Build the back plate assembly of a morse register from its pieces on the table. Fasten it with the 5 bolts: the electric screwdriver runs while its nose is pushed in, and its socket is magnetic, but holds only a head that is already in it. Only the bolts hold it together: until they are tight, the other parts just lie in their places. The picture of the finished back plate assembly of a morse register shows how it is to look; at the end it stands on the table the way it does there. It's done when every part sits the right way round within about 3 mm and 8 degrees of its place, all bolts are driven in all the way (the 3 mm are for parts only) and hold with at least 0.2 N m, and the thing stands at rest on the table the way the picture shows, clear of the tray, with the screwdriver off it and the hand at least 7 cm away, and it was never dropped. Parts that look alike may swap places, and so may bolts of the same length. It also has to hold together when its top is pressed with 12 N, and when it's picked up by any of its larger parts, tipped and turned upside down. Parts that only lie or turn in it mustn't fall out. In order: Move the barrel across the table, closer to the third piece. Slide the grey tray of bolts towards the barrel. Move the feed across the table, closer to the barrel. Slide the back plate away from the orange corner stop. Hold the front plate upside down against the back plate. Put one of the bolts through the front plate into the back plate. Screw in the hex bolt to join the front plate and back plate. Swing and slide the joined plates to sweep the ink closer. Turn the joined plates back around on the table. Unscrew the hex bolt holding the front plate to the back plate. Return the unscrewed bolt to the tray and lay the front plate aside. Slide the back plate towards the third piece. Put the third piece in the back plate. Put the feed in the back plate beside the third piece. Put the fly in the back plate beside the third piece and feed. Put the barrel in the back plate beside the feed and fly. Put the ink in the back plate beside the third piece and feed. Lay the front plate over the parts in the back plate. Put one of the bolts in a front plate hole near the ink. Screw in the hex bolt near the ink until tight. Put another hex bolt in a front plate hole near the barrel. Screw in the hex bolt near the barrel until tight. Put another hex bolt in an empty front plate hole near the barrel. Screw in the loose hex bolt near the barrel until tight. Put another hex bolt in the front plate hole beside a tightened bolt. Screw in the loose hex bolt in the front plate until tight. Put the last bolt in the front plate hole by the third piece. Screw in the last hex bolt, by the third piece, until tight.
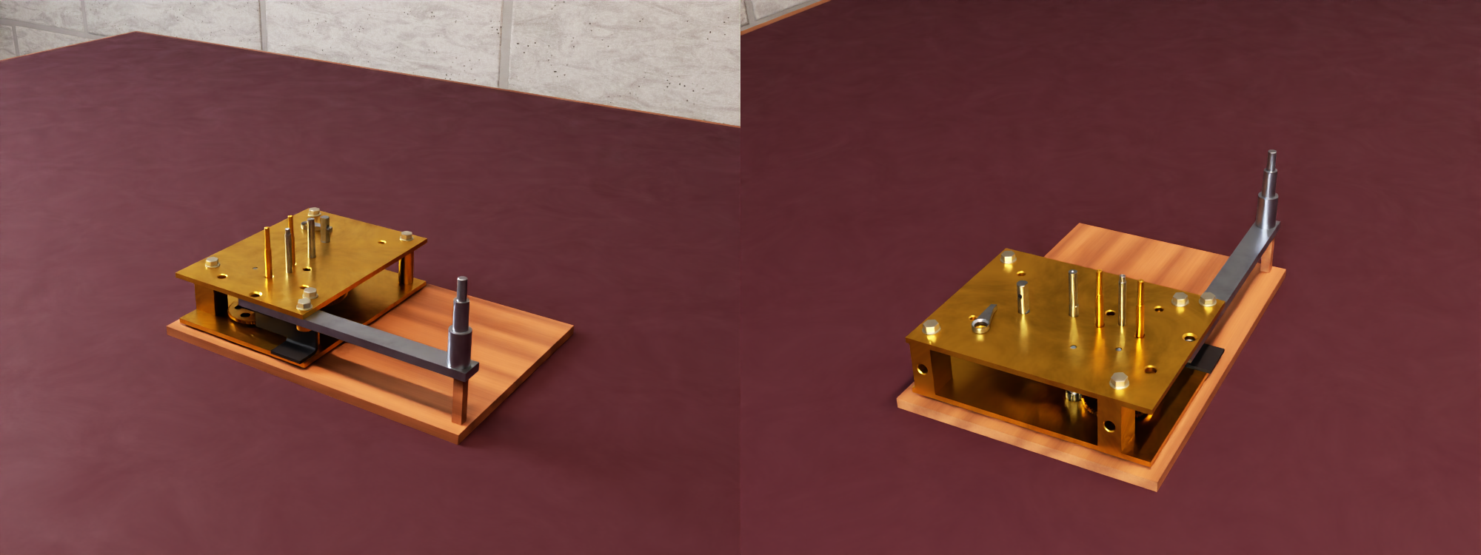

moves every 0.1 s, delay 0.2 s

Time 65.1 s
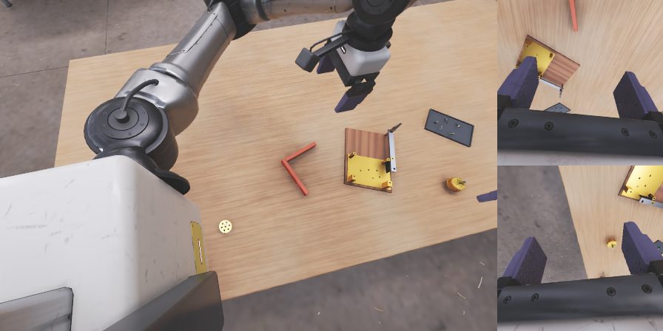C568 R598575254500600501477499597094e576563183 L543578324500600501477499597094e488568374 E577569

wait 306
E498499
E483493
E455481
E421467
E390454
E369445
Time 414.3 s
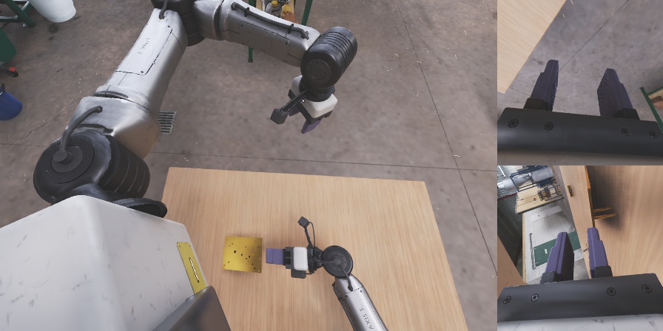C568 R513655242407537504537593497020e575619163 L532605324500600501453499588050e462563365 E562568

R494508501
R492505501
R490504500
R489504500
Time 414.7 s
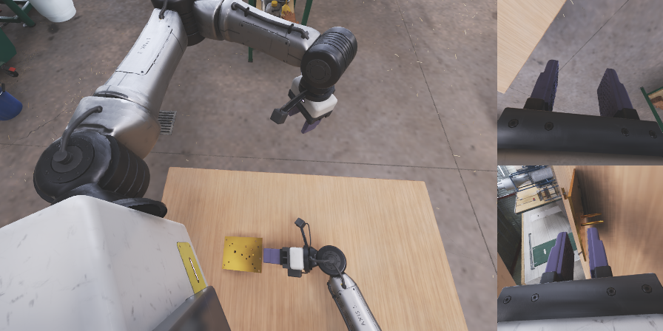C568 R511660242407537504537593498020e573621163 L532605324500600501453499588050e462563365 E562568

R489504500
R489504500
R490504500
R493503501
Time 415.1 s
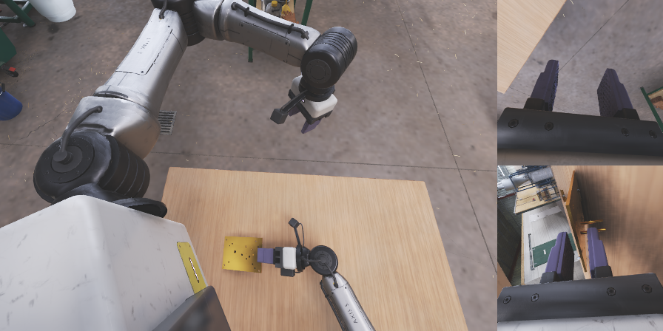C568 R506662242407537504537593498020e572623164 L532605324500600501453499588050e462563365 E562568

hold
hold
R500499500500500500480
hold
R500500500
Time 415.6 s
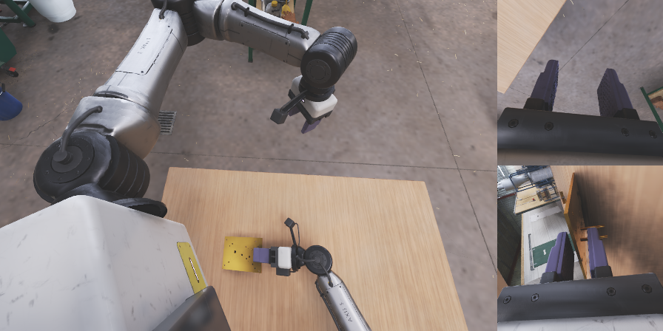C568 R504663242407537504537593498020e570625165 L532605324500600501453499588050e462563365 E562568

hold
hold
hold
hold
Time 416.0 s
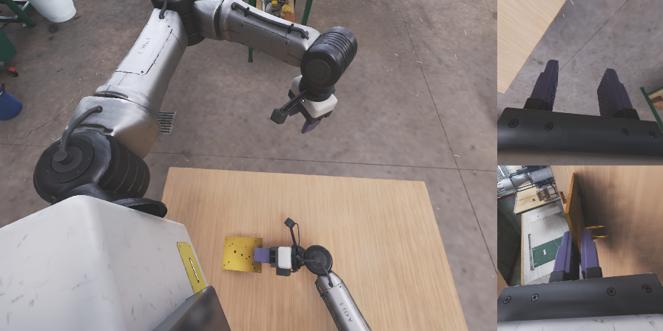C568 R504662242407537504537593498003e570625165 L532605324500600501453499588050e461563365 E562568

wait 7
R500497499
R500491499
R500484499
R501481500
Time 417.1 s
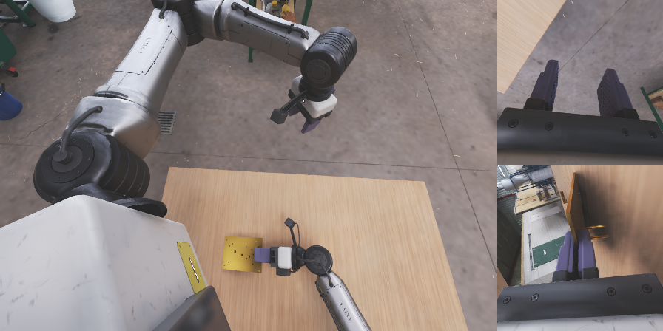C568 R504662242407537505537593498003e571624164 L532605324500600501453499588050e462563365 E562568

R500480501
R500481501
R500481500e507491502
R501481500
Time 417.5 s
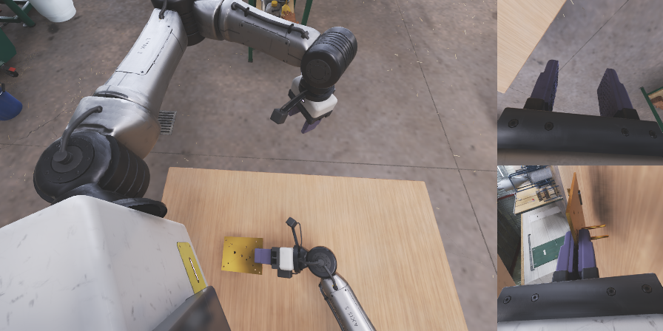C568 R504655242408538504538592498003e573622164 L532605324500600501453499588050e461563365 E562568

R501483500
R501485500
R500489500
hold
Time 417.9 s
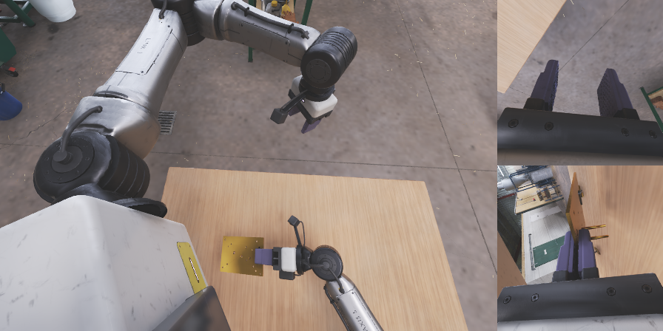C568 R504647242408538504538592498003e576618165 L532605324500600501453499588050e461563365 E562568

hold
hold
hold
hold
hold
